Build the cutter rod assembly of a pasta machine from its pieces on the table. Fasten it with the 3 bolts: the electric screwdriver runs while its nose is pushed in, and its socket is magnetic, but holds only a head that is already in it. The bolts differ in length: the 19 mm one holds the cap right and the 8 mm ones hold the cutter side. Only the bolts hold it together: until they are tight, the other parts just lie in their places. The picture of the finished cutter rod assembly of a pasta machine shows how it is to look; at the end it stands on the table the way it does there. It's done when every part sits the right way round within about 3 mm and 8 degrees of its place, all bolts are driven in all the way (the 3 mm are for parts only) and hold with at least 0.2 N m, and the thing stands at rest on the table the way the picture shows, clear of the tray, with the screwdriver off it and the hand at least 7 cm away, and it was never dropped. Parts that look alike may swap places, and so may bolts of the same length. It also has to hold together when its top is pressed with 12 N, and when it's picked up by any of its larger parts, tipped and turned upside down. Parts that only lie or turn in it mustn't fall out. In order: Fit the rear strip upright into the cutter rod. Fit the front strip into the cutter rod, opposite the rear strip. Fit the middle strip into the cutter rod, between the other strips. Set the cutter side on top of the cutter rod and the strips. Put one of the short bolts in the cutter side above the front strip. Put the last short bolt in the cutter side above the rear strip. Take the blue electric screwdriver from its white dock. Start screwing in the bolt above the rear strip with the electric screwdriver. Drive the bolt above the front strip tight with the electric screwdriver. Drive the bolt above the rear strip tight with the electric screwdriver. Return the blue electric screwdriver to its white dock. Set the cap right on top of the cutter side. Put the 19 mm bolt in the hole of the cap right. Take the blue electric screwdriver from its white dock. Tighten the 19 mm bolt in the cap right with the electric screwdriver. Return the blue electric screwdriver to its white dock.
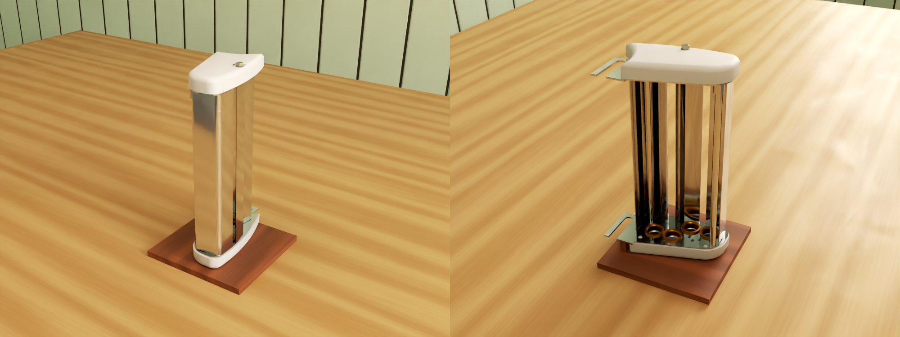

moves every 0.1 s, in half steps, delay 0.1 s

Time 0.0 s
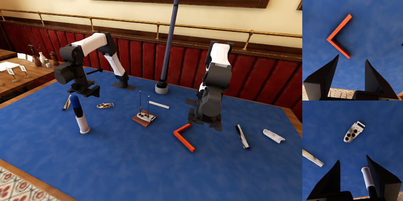C535 R420609416500600499593500464075 L559609365500600501594500465075

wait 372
L493498505496502499460
L477496514493506496460
L457494528485512493460
L436490544478520489479
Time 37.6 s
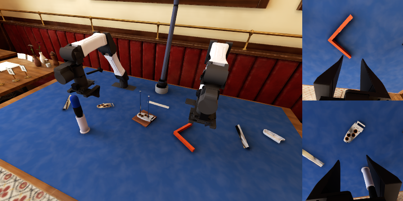C535 R420609416500600499593500464075 L556609367502600497592497461033

L422488560471524490500
L416488570467526491500
L416490581462526496500
L421490586459524500500
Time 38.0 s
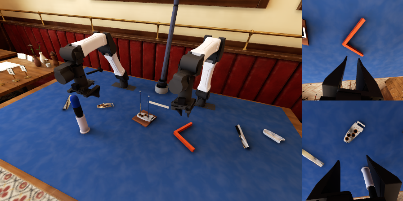C535 R420609416500600499593500464075 L540607379504597476584483448030

L425492587458524508500
L427496587456522513500
L427502585455520521500
L424508582453514531500
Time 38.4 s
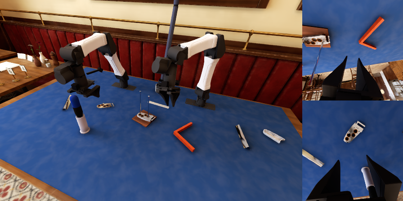C535 R420609416500600499593500464075 L526606395491586450577475442030

L419514565455506542500
L412520541457496552500
L418524514464488556500
L427528495473484552500
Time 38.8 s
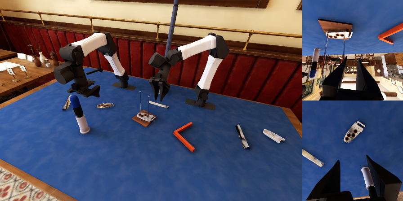C535 R420609416500600499593500464075 L510610404467563430584485447030

L446528485482486539500
L464526478489492524500
L482520480
L493510486
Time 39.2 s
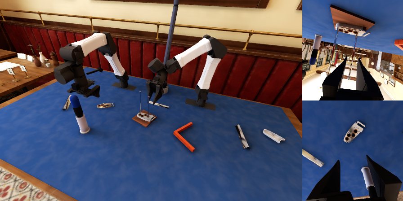C535 R420609416500600499593500464075 L502615401461551423588497453030

hold
hold
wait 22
L497502495
L491510482
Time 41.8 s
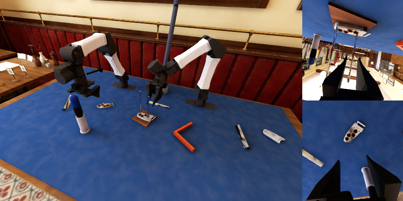C535 R420609416500600499593500464075 L502615400461550423588497454030

L486518470
L483522464500502500500
L483522466
L488516477
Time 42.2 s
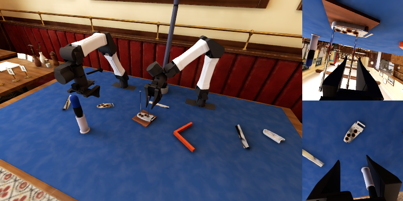C535 R420609416500600499593500464075 L500618395461550423588497453030

hold
hold
hold
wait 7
L496500501500502500470
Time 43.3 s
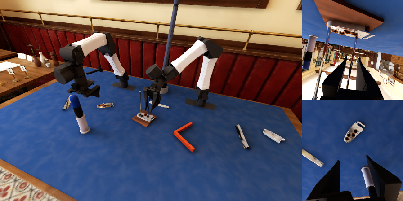C535 R420609416500600499593500464075 L499620393462551423588496453030

hold
hold
L498498500500500500500
hold
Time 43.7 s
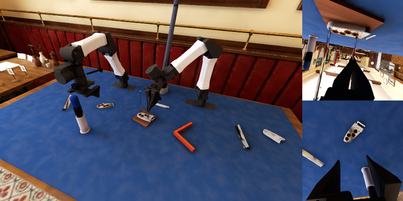C535 R420609416500600499593500464075 L499620393461551423588496453005

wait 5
L498498500500498500500
L502498500498484500500
L510496502498466502500
L514496503498456500500
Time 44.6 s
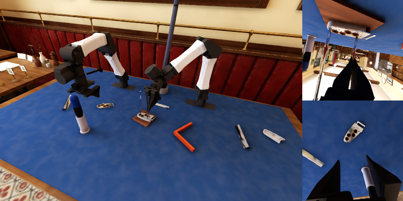C535 R420609416500600499593500464075 L499620394468551420592496461005

L513496505496456499500
L509496504496470499500
hold
hold
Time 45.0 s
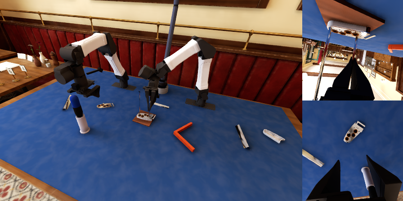C535 R420609416500600499593500464075 L501619395485550415598494479005

hold
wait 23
L500498498498498500525
hold
L502500500500500500500
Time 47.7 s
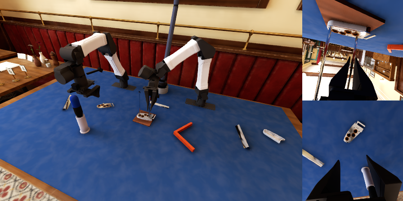C535 R420609416500600499593500464075 L501619395485550415598495480030

hold
hold
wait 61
R498500500500500500479 L500500502
R483506503496494497500 L501494513
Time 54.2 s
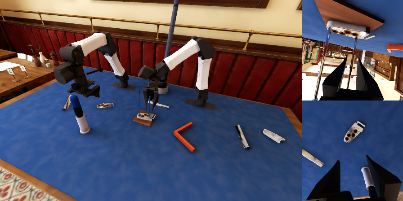C535 R420609416500600499593500464074 L502619395485550415598494480030

R460512506489488492500 L505486524
R432522514482480488500 L508480532
R410530520477474485500 L509480535
R400534528472472488500 L509488537507508495500
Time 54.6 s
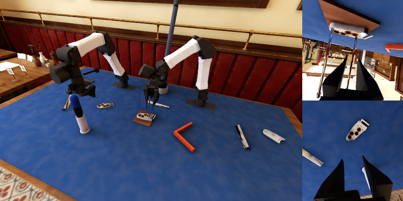C535 R411612418506600492596492472054 L502617399485550415598494479030

R393534533467470491500 L510498541517522489500
R394532539466470497500 L504508542528540485500
R397528542463470503500 L498512538531554486485
R399528545462472508500 L490508537529566490500
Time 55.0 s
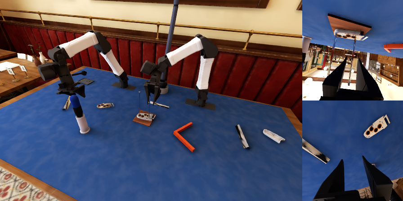C535 R392618425514596475599484493054 L504618406476562425592491463028

R399530546461474512500 L487502534524572495500
R405532546462476517500 L485494532516576499500
R413530545465478521500 L484486529509576506500
R431526537471482521500 L482478529500578510500
